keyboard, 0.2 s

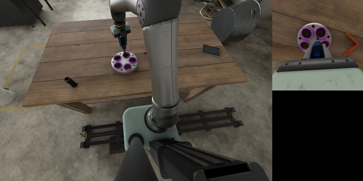R -94 458 572, 1 100 0, 89 -1 46, 33. Base. Camera 631, 0 91 40, 100 0 0

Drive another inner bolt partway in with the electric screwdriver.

> x10
